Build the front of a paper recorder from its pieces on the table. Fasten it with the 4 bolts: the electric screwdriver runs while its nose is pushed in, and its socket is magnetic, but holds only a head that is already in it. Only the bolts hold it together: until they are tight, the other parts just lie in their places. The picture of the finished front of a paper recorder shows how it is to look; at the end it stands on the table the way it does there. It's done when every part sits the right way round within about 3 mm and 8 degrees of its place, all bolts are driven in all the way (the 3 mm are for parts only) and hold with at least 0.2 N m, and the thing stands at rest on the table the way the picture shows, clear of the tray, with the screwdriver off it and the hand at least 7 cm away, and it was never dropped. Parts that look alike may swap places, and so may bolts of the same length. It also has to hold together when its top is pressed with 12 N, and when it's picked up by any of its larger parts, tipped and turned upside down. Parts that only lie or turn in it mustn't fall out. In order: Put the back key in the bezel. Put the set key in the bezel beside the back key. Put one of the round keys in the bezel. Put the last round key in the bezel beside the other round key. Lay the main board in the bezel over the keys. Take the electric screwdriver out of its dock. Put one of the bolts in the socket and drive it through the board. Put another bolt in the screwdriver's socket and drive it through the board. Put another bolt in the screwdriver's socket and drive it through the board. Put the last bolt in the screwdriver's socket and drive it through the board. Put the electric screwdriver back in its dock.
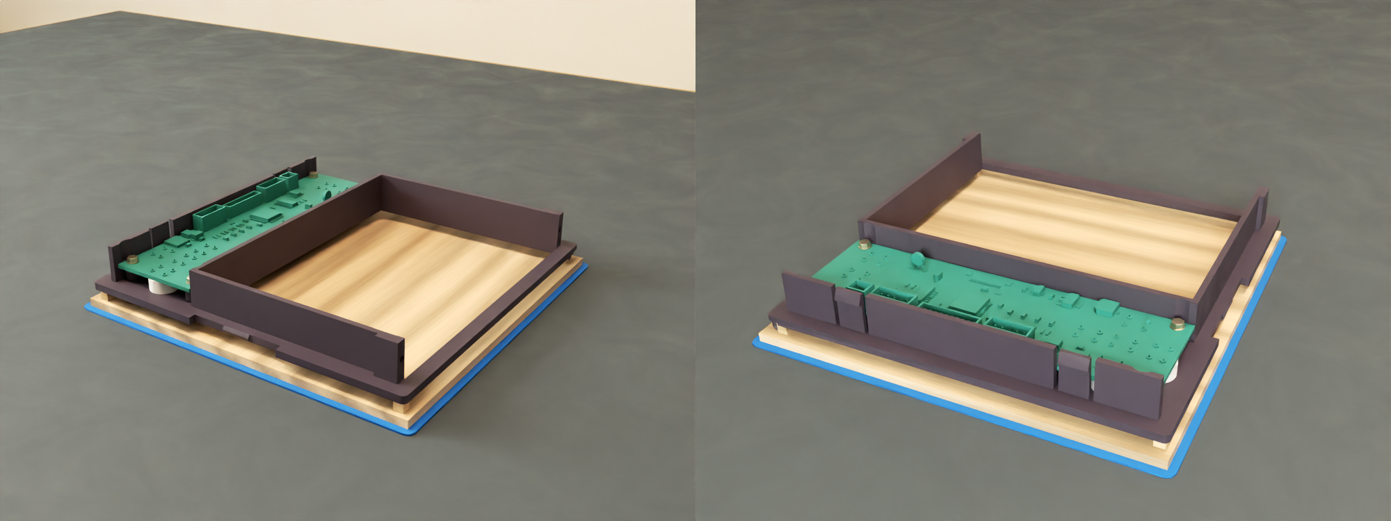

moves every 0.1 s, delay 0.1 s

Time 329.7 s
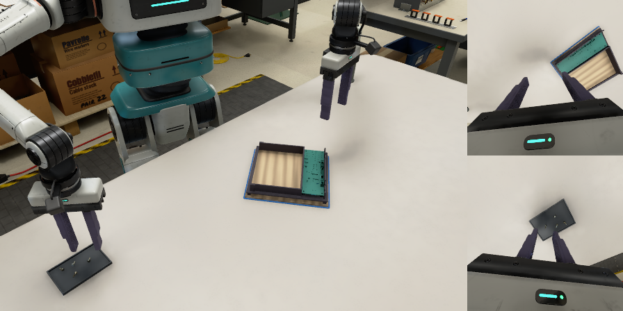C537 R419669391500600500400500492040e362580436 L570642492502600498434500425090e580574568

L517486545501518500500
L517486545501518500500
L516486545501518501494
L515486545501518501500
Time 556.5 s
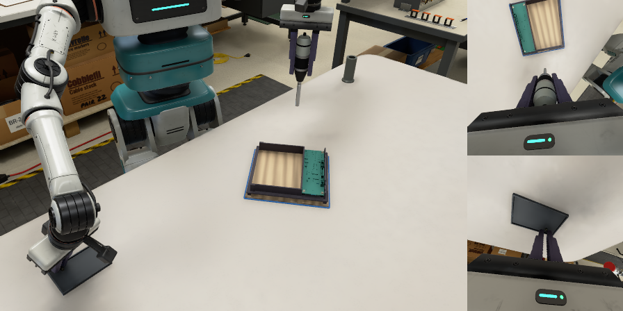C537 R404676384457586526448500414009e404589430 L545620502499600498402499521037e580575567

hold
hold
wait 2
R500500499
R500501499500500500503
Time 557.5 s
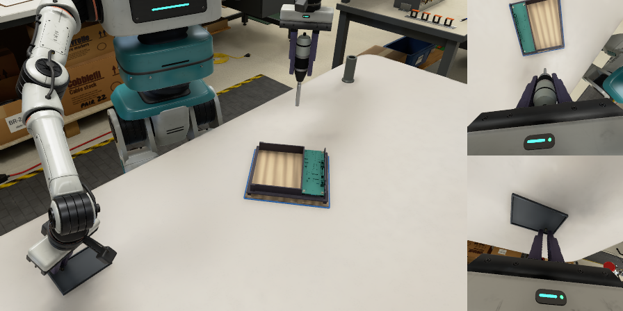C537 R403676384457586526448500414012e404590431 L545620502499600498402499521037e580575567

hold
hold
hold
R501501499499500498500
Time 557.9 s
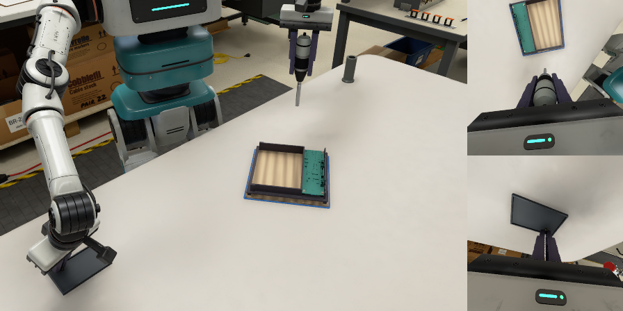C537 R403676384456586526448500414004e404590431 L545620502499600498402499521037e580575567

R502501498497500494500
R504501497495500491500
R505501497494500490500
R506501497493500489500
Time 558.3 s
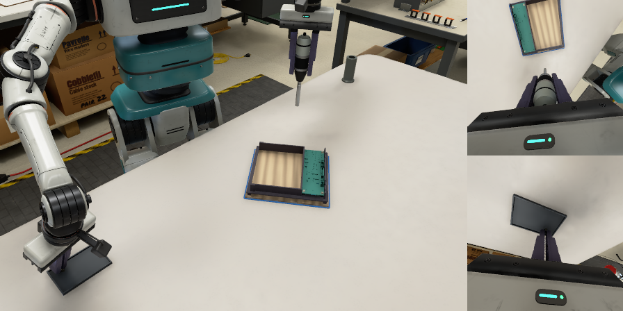C537 R405676383466592520448500414004e392583429 L545620502499600498402499521037e580575567

R505501497494500489500
R506501497494500489500
R504501497494501489500
R503501498493501488500
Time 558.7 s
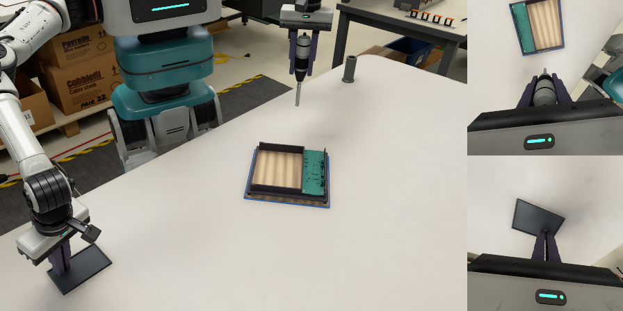C537 R407677382482598510448500414004e379579430 L545620502499600498402499521037e580575567

R501501499493500488500
R500501500494500489500
R500501500495500491500
R500501500496500494500
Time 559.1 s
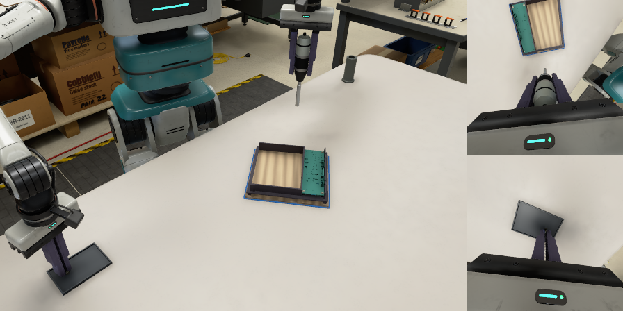C537 R407677381496600502448500415004e368578433 L545620502499600498402499521037e580575567

R500500500498500497500
hold
hold
R500500500501500500495
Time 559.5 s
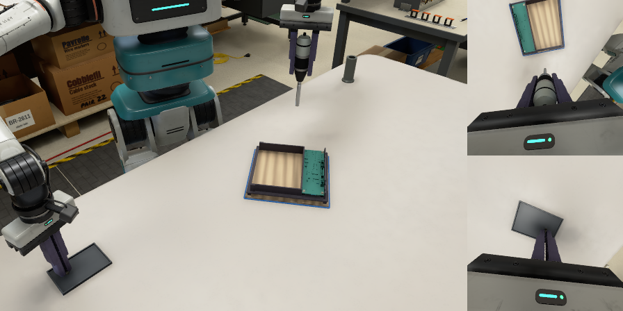C537 R408677381501600499448499415004e364578435 L545620502499600498402499521037e580575567

hold
hold
hold
hold
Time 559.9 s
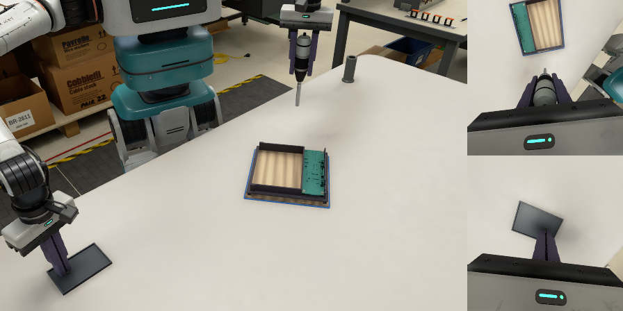C537 R408677381501600500448500415002e364578435 L545620502499600498402499521037e580575567

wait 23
R499499500
R499492500
R501482501
R511479509501497497500
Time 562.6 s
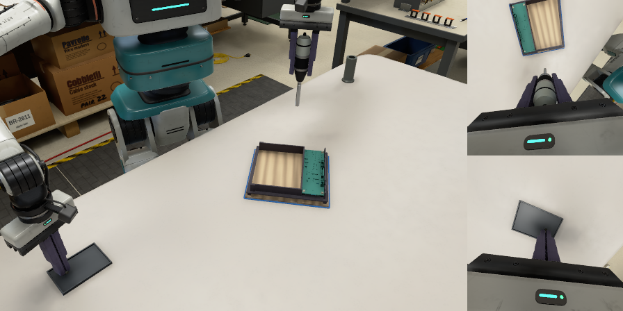C537 R407674381501600500448500415002e363576435 L545620502499600498402499521037e580575567

R521482519502495494500
R531489528503493491500
R539496534505491489500e496499502
R541499536505490488500
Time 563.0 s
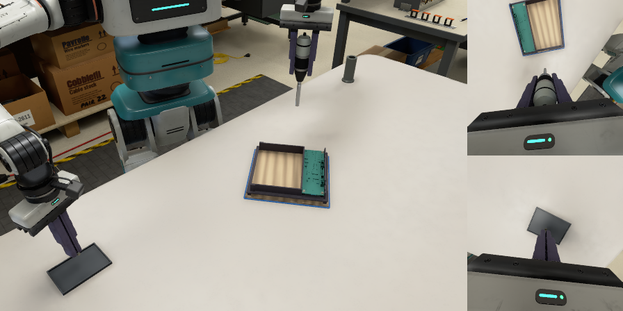C537 R416668389509600502454506411002e359574437 L545620502499600498402499521037e580575567

R542499536505490488500
R541499535505490488500
R541498535505490488500
R541498535505490487500
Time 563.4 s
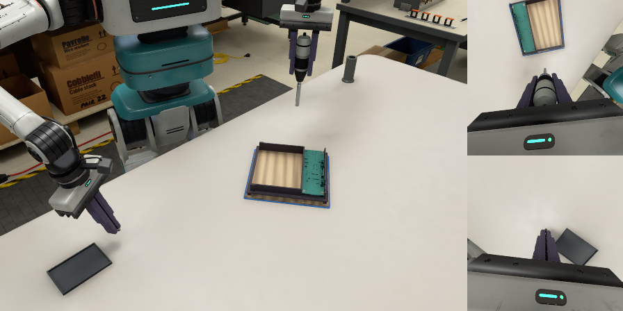C537 R437668406526596513473520406002e360577437 L545620502499600498402499521037e580574567

R542498536504490487500e508506497
R542498537504490488500 Le500501499
R541497537505490488500e512509495
R539497536505490488500
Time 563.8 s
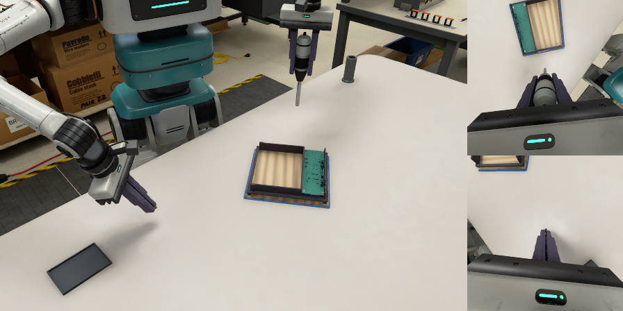C537 R455667422540588524492530405002e364581435 L545621502499600498402499521037e580575567

R539496534504491487500
R539498535503492487500
R540498535503492487500
R540498536502492486500
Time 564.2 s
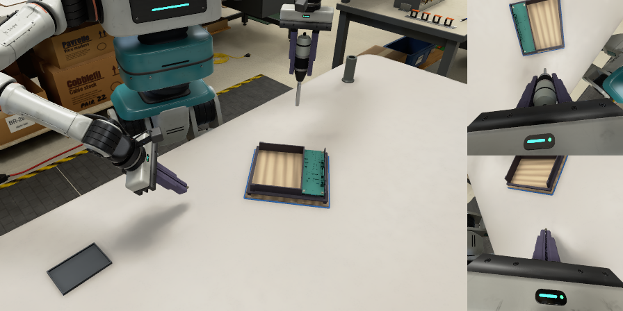C537 R471665436551579534509534406002e369585434 L545620502499600498402499521037e580575567

R540497536501493486500
R541497536501494485500
R541497536501495485500e519521501
R539497536500495485500
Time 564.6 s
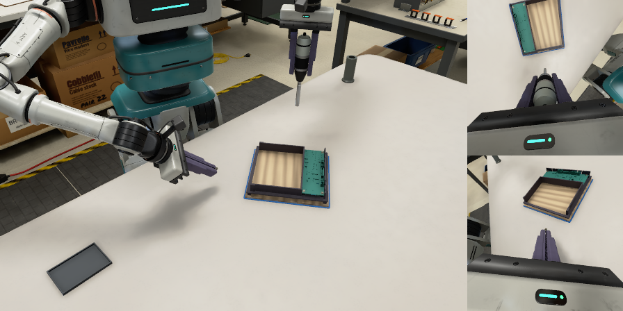C537 R489664452562567542526533409002e376594433 L545620502499600498402499521037e580575567

R538497537500495485500
R538496537500495484500
R538496536500495484500
R538496535500496485500
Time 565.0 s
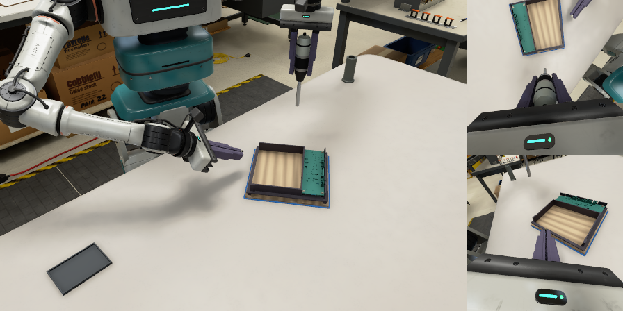C537 R506663468571551547540525412002e386605436 L545620502499600498402499521037e580575567

R539497534500496485500
R539497534500495484500
R538498534500495485500
R538498533500496485500
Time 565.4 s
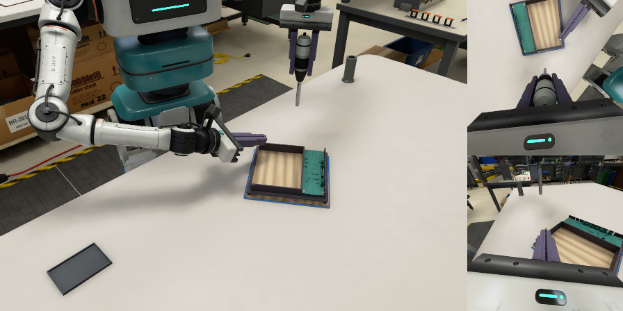C537 R525661485578532554553513416002e401625448 L545620502499600498402499521037e580575567

R537496533500496485500
R533495530499497488500
R529493525499498492500
R522492518500499496500
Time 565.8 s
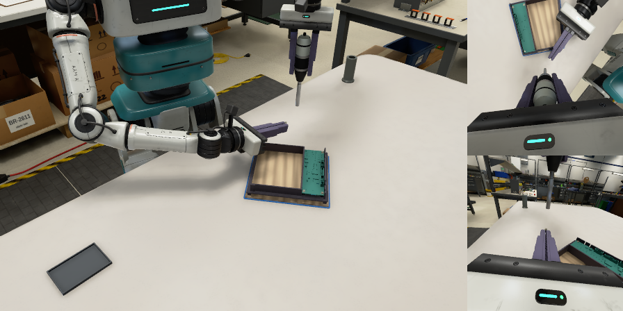C537 R539659497579517559559503419002e412633459 L545620502499600498402499521037e580575567

R515491512
R507494506
R502498502
R500500499499500499500
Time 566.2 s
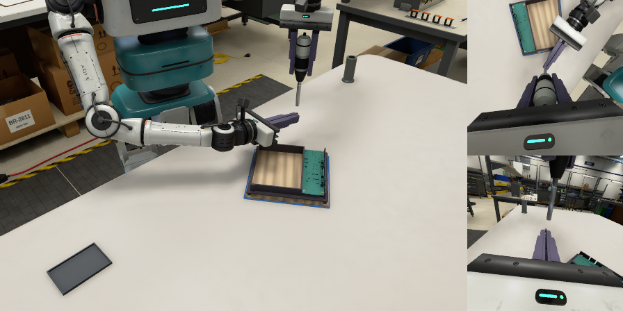C537 R547656503579515559560501420002e418633462 L545620502499600498402499521037e580575567

hold
hold
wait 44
R500498500
R499494499
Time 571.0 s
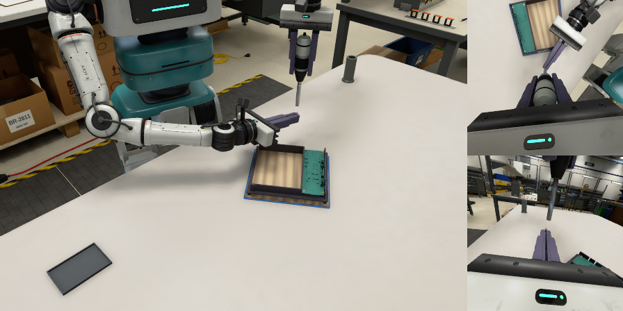C537 R547656503579514559560499420002e418633462 L545620502499600498402499521037e580575567

R498490498
R498488498
R499488498
R500491498
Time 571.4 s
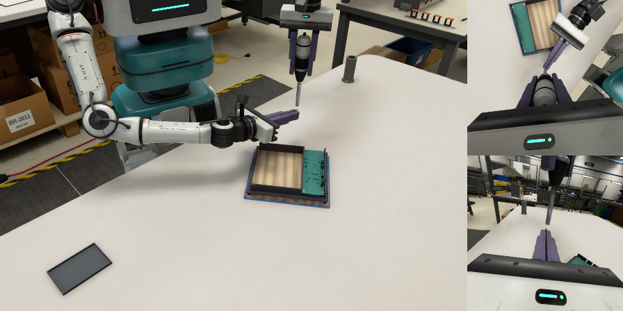C537 R546652502579514559560499420002e417632460 L545620502499600498402499521037e580575567

R500493499
R499495500
R499496500
hold
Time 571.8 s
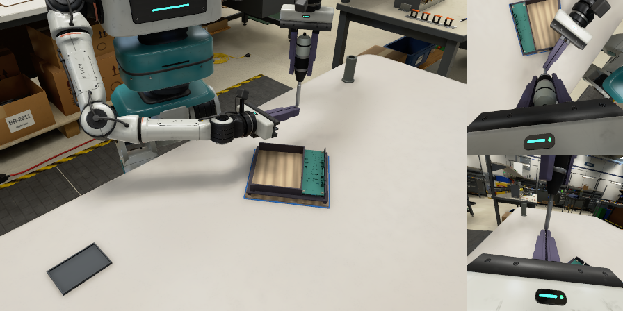C537 R546649502579515559560500420002e417630458 L545620502499600498402499521037e580575567

hold
hold
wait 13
R500497500
R500496500
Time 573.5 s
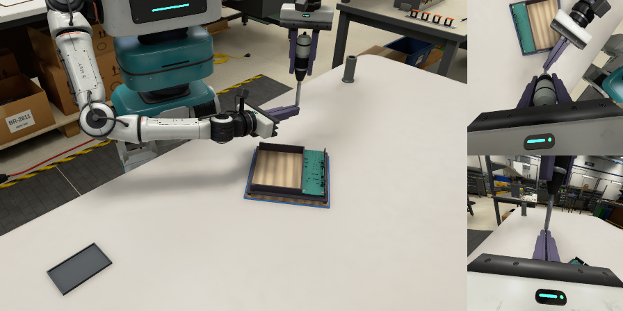C537 R546649502579515559560499420002e417630457 L545620502498600498402499521037e580575567

R500495500
R500494500
hold
R500496501
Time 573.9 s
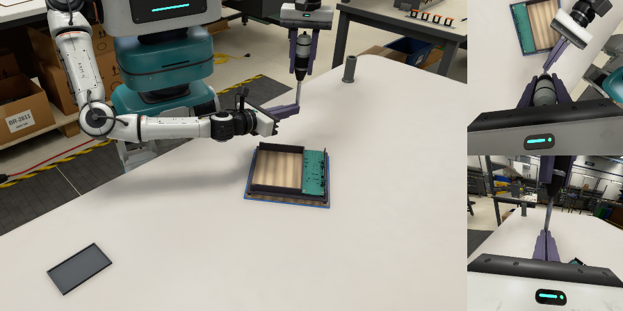C537 R546648502579515559560499420002e417629456 L545620502499600498402499521037e580575567

Re501498499
R500497500
R500497500501499499500
hold
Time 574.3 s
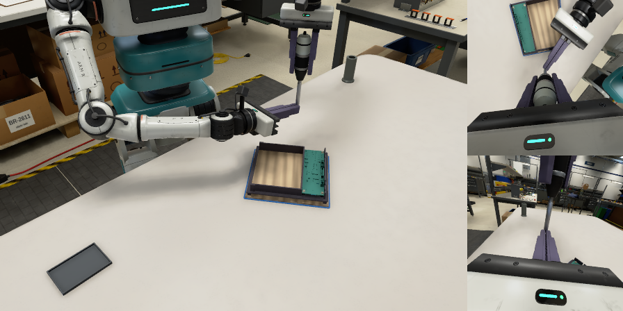C537 R546647501579515559560499420001e417628456 L545619502499600498402500521037e580575566

R500499501
R500502500
R500500500500500500500 L500499500500500500500
R500498500
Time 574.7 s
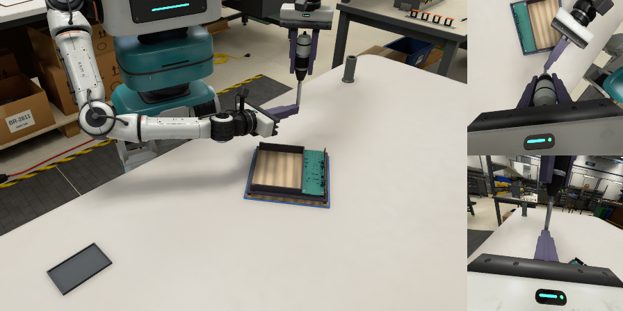C537 R546648502579515560560500420000e418628456 L545620502500600498402500521037e580575566

hold
hold
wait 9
R500499500500500500514
R500499500500500500512
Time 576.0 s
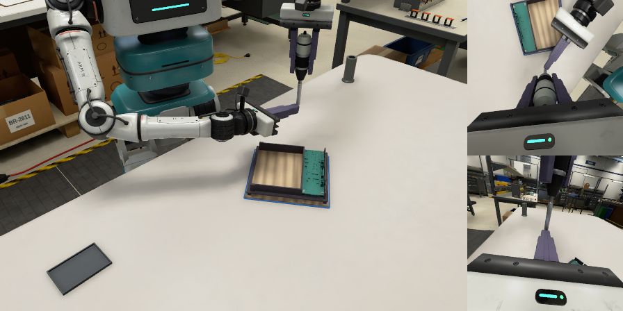C537 R546648502579516560560500420000e418628456 L545619502500600498402500521037e580575566

hold
hold
hold
hold
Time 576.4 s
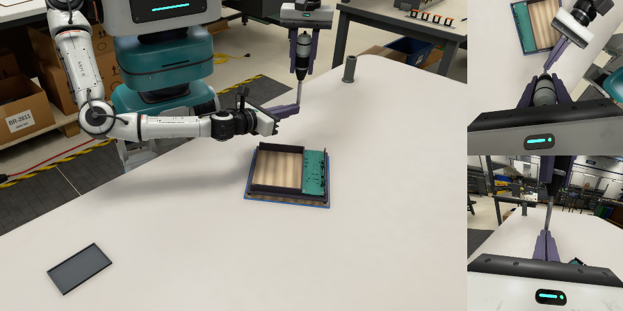C537 R546648502579516560560500420012e418628455 L546619502500600498402500521037e580575566

hold
hold
hold
hold
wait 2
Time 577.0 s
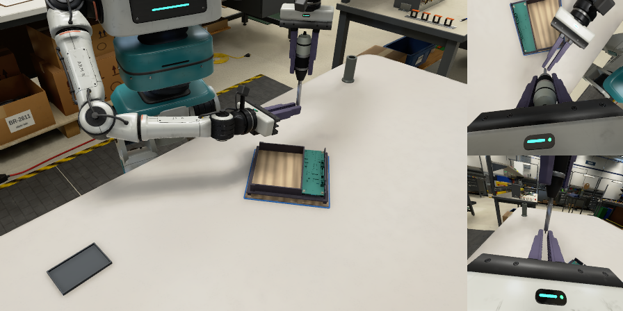C537 R546647502579516560560500420012e418628455 L545620502500600498402500521037e580575566

R499501500
R495502497
R491504494
R490504492
R492503493
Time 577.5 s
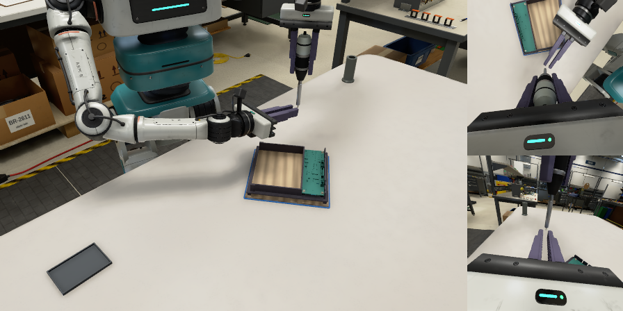C537 R543649500579516559560500420012e416628455 L545620502500600498402500521037e580575566

R496501497
hold
hold
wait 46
R496501495
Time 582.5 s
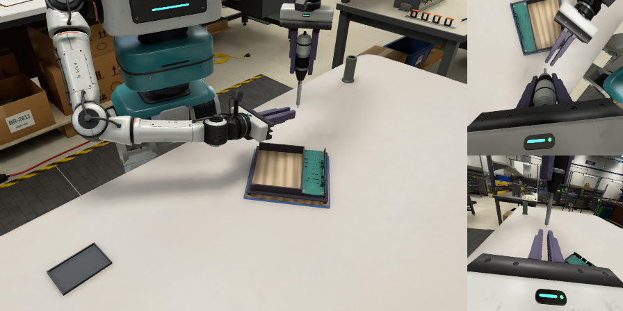C537 R542649499579516560560500420012e414629455 L545620502500600498402500521037e580575566

R489502489499500501500
R493505480494499506500
R504508470487498513495
R512510464482497519500 L502502495500503500500
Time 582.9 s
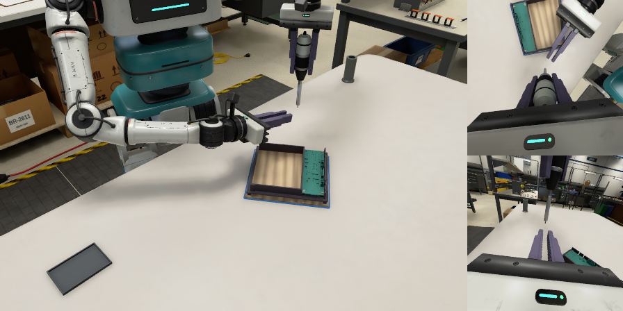C537 R539651494578521559561499420012e412626451 L545619502500600498402500521037e580575566

R515512462480498521500 L504506488500508500500
R515512460479498521500 L506512477500514500500
R513511459479498521492 L509518467500519500500
R510512465483499518500 L510521462500521499500
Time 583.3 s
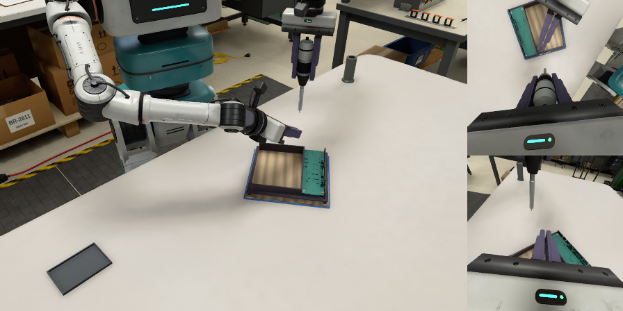C537 R546656475561562549565495424000e433597442 L547624495499600499407500536037e580577558

R507516476488500513500 L509521461499521499500
R503519487493500507500 L506521471499516499500
R501518496 L503521485499508500500
R500515500499500500500 L500518495499503500500
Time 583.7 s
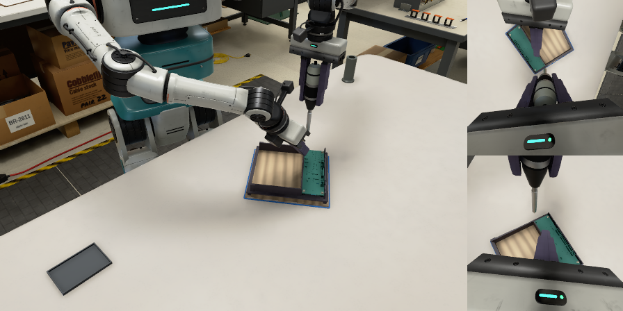C537 R548662466550578539567495426000e441593447 L551632482500600499419500558037e579581550

R500510501499500500500 L500512499
R500507500 L500508500
R500507500 L501506500
R500508500 L501505500
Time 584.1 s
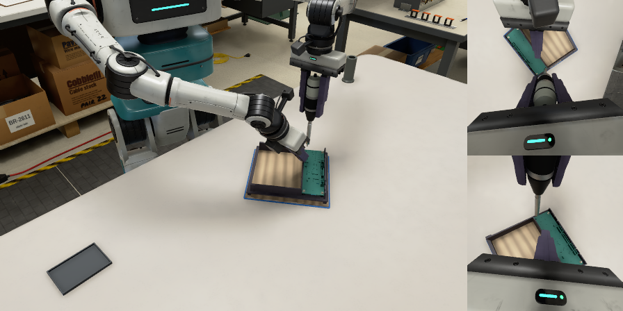C537 R548666466549578538567494426000e442595448 L551639480500600498420501560037e579583550

hold
hold
hold
hold
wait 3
